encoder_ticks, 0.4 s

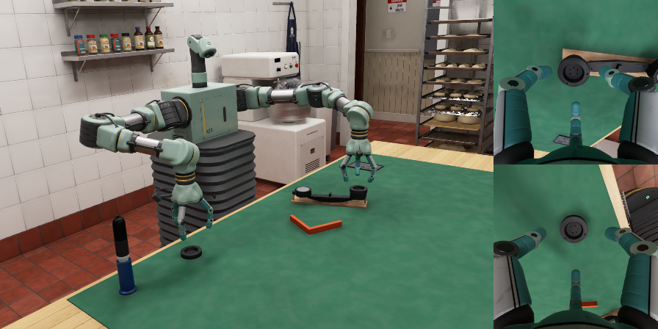R joints 113 76 -125 111 -116 91 68, 396 -444 91, -1 0 -100, -46 89 1, 99, tips 0 -57 147, 50 29 147, -50 29 147. L joints 95 22 -106 57 -108 97 -118, 640 192 116, 0 -1 -100, -54 -84 0, 80, tips 0 48 147, 42 -24 147, -41 -24 147. Torso joints 302. Base. Camera 1341 -1257 671, -62 72 -30, 77 64 -5
3333,2915,629,3311,723,3086,2827,99,0,-57,147,50,29,147,-50,29,147,3132,2294,847,2698,819,3153,706,80,0,48,147,42,-24,147,-41,-24,147,302,0,0,2048

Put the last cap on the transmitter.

3319,2923,627,3306,716,3071,2831,100,0,-58,147,50,29,147,-50,29,147,3132,2294,847,2697,820,3153,705,80,0,48,147,42,-24,147,-42,-24,147,303,0,0,2048
